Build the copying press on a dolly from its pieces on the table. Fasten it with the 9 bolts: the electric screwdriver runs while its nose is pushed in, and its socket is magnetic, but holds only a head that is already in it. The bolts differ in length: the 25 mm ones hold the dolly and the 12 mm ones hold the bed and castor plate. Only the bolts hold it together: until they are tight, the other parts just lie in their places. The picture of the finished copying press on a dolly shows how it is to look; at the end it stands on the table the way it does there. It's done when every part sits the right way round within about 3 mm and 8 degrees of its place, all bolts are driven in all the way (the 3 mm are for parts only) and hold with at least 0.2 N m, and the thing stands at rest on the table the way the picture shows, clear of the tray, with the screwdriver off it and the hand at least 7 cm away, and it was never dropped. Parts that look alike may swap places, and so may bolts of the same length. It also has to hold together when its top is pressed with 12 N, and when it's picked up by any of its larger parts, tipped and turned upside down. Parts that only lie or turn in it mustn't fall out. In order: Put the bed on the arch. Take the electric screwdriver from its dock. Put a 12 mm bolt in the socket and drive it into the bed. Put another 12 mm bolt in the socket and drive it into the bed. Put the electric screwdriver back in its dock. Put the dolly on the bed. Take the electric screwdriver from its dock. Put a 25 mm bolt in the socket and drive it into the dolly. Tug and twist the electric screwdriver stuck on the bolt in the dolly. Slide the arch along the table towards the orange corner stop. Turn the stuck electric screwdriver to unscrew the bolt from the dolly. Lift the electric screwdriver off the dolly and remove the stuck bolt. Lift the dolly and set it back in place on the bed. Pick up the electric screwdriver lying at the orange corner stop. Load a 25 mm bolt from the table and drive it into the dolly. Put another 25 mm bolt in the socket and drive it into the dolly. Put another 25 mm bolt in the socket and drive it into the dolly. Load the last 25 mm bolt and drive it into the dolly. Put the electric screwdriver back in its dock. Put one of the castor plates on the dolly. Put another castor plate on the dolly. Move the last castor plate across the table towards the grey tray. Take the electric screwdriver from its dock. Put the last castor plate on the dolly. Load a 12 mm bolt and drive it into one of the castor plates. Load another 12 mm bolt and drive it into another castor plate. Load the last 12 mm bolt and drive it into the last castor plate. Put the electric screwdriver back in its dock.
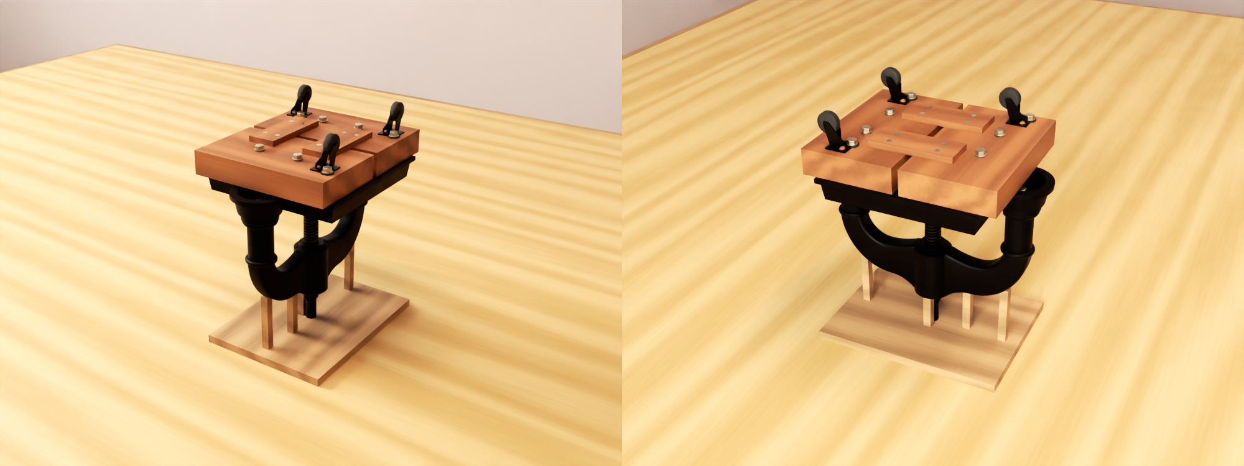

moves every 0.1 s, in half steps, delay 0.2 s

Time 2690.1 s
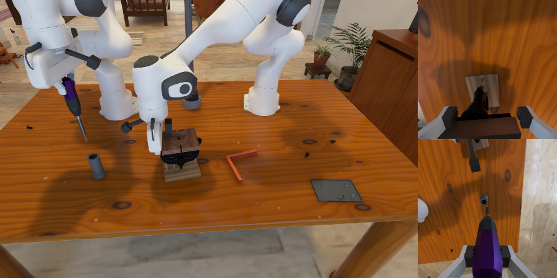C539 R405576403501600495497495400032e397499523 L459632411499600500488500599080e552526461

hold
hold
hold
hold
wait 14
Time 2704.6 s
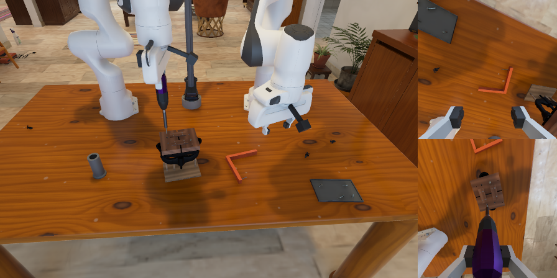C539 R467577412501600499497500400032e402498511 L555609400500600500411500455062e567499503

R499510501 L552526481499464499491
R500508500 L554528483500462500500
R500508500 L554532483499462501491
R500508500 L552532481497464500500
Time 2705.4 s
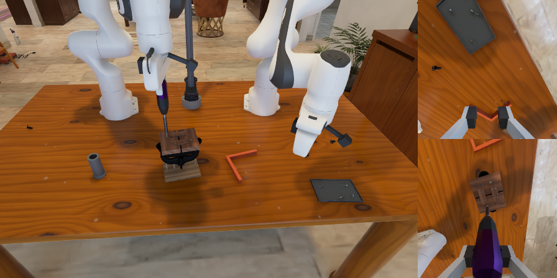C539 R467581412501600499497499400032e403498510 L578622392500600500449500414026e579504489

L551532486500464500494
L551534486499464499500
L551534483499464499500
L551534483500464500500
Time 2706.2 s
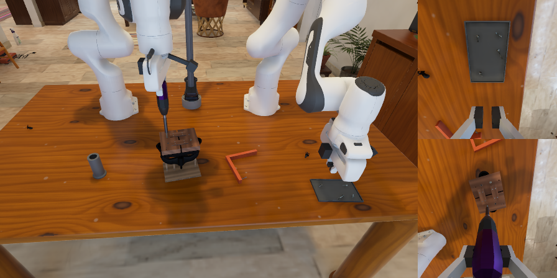C539 R467582412501600499497499400032e403498509 L601636386500600500502500400011e590512476

L545542488500464500500
L540544488499466499500
L531546489499470499500
L524544490499476499500
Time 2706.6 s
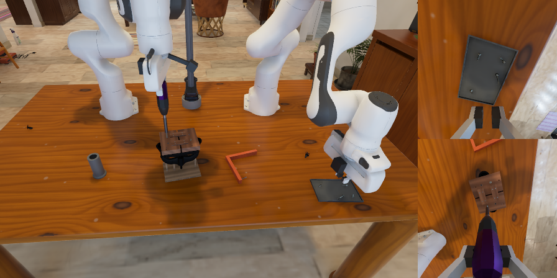C539 R467582412501600499497499400032e403498509 L612647382500600501533501406011e595520468

L517538494500482500500
L511528497500488500500
L506518497499494499500
L501510499
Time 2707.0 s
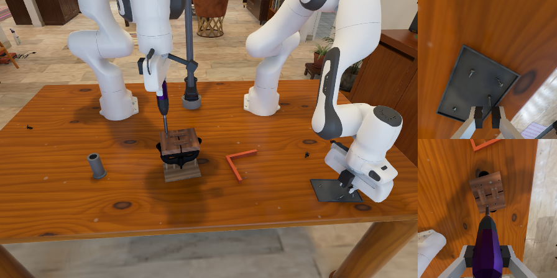C539 R467582412501600499497499400032e403498509 L617655381500600500548500412011e597525464

hold
L500500500500500500500
hold
L500500500
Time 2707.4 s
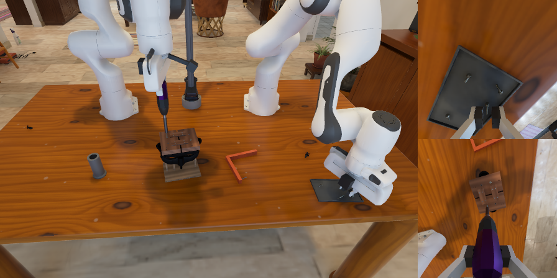C539 R467582412501600499497499400032e403498509 L617657380500600500551500414011e597527462

hold
hold
hold
hold
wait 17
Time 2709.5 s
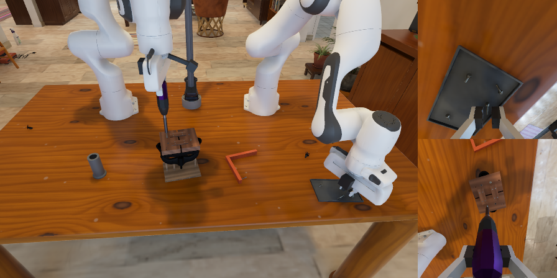C539 R467582412501600499497499400032e403498509 L617657380500600500551500414011e597527462

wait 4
R500500500
R500504500 L500504500
R500510500 L499508499
R500514500 L497514500
R500514500 L499514499
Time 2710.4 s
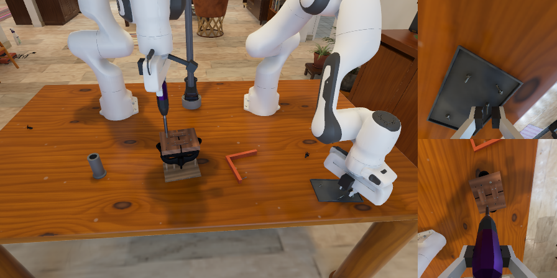C539 R467582412501600499497499400032e403498509 L617658380500600500551500414011e597527462

R500510500 L500512500
R500504500 L500508500
R499500501 L500506500
L501504499
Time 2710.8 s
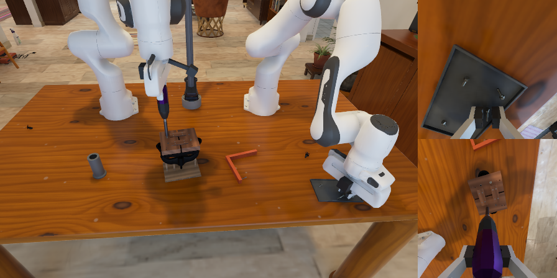C539 R467585412501600499497500400032e403498508 L617661380500600500551500414011e598529461

L501502499
R499500499 L500502500
hold
R500500497
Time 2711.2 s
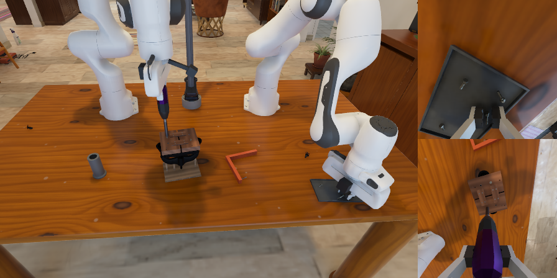C539 R467585412501600499497499400032e403498508 L617661380500600500551500414011e598529460

R503500497
R503500500
R503500503
hold
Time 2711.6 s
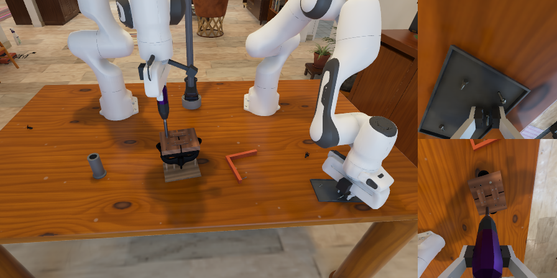C539 R467585412501600500497500400032e403498507 L617662380500600500551500414011e598529460

hold
R499500499
R497504500
R499506501
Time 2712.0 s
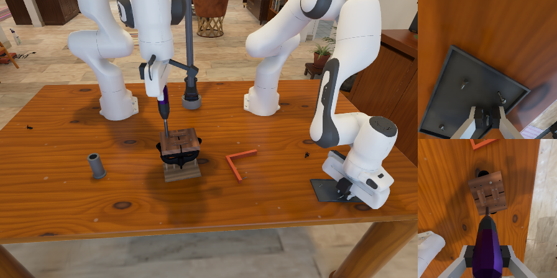C539 R467585412500600499497499400032e403498508 L617662380500600500551500414011e598529460

R499508501
R500510500
R500510500
hold
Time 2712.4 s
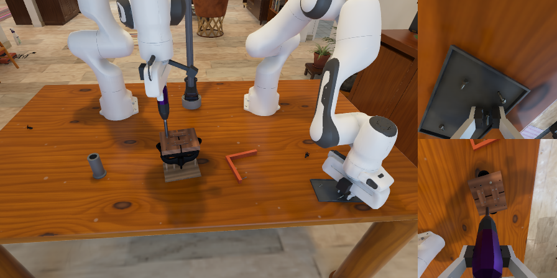C539 R467586412501600499497499400032e403498508 L617662380500600500551500414011e598529460

hold
hold
R499508501
hold
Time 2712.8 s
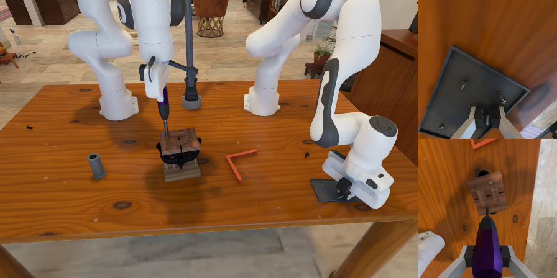C539 R467586412500600500497500400032e403498507 L617662380500600500551500414011e598529460

hold
R500508500
hold
hold
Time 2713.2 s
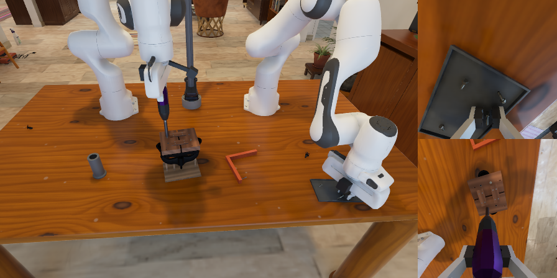C539 R467586412501600499497499400032e403498508 L617662380500600500551500414011e598529460

hold
R500508500
hold
R500508500
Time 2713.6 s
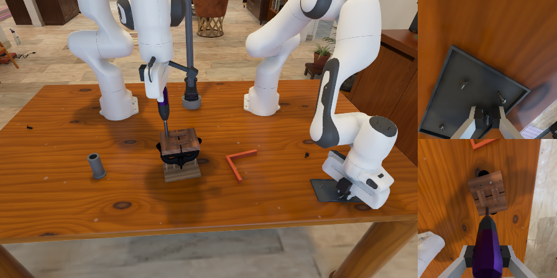C539 R467587412501600500497500400032e403498507 L617662380500600500551500414011e598529460

hold
R500508500
hold
hold
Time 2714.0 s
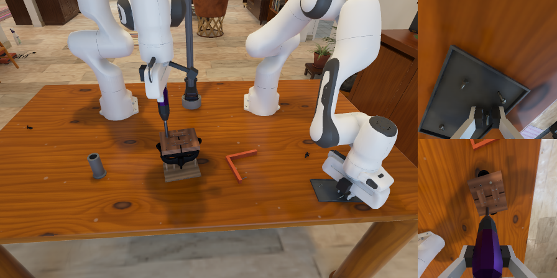C539 R467587412500600500497500400032e403498507 L617662380500600500551500414011e598529460

hold
hold
hold
hold
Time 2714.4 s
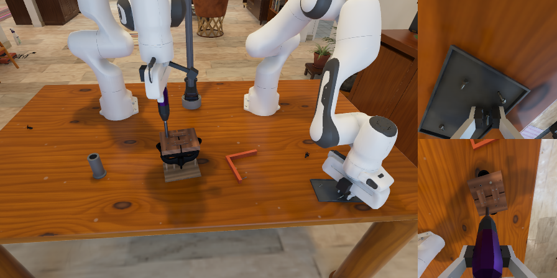C539 R467587412500600500497500400032e403498507 L617662380500600500551500414011e598529460

hold
hold
hold
hold
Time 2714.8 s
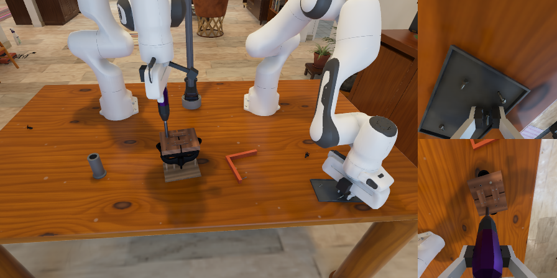C539 R467587412500600500497500400032e403498507 L617662380500600500551500414011e598529460

hold
hold
hold
hold
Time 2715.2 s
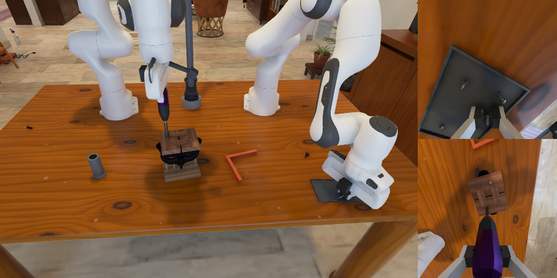C539 R467587412500600500497500400032e403498507 L617662380500600500551500414011e598529460

hold
hold
hold
hold
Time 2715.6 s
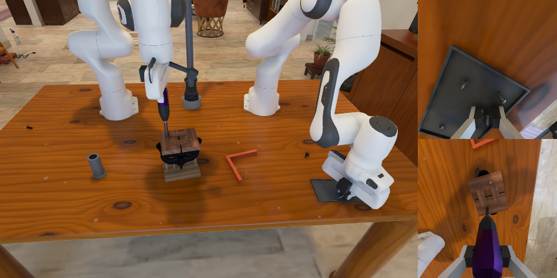C539 R467587412500600500497500400032e403498507 L617662380500600500551500414011e598529460

hold
hold
hold
hold
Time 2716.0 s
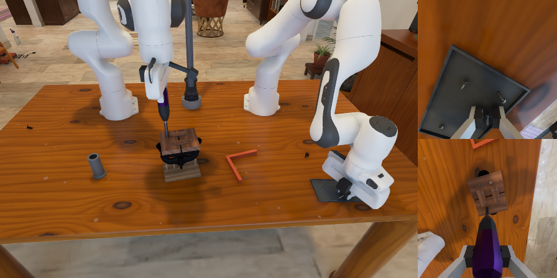C539 R467587412500600500497500400032e403498507 L617662380500600500551500414011e598529460

hold
hold
hold
L500500500500500500496
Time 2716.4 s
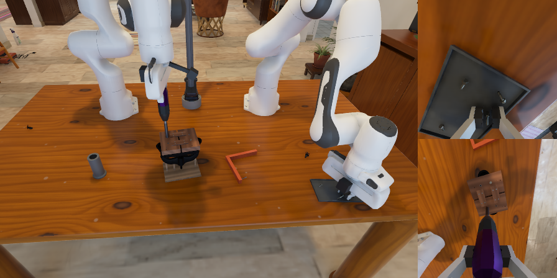C539 R467587412500600500497500400032e403498507 L617662380500600500551500414011e598529460

hold
hold
hold
hold
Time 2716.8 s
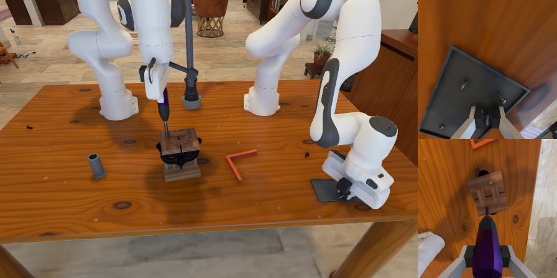C539 R467587412500600500497500400032e403498507 L617662380500600500551500414007e598529460

R500506500 L500500500500500500497
R499506501
hold
hold
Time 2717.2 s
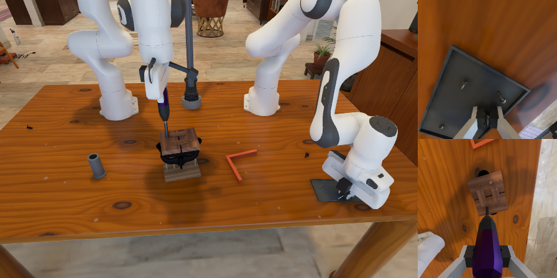C539 R467587412500600500497500400032e403498507 L617662380500600500551500414006e598529460

R500508500
L500498500
L500494500
L501490499
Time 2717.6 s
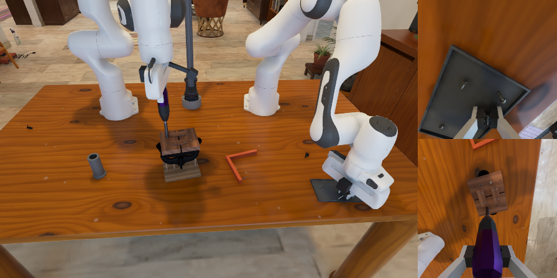C539 R467587412501600499497500400032e403498507 L617662380500600500551500414006e598529460

L501484499
L494486500
L484492502
R499508501 L469500503
